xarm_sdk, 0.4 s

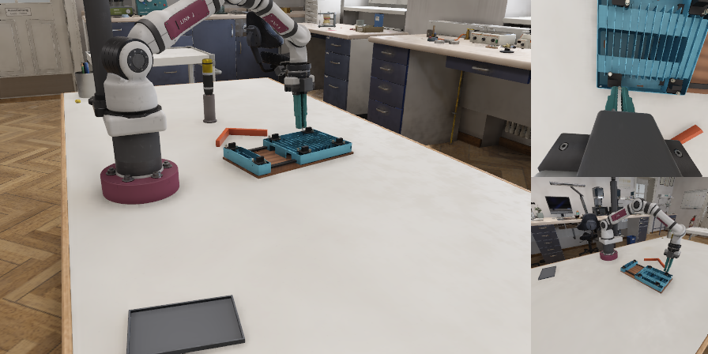R 489 174 814, 2 -10 -99, -98 -22 0, 6. Camera -106 -1009 1186, 35 86 -38, 93 -38 0
arm.set_servo_cartesian([489.0, 174.4, 814.3, -179.9, -5.9, -77.5])
arm.set_gripper_position(64)

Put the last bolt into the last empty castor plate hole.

arm.set_servo_cartesian([489.0, 174.3, 811.4, -179.9, -5.9, -77.6])
arm.set_gripper_position(57)
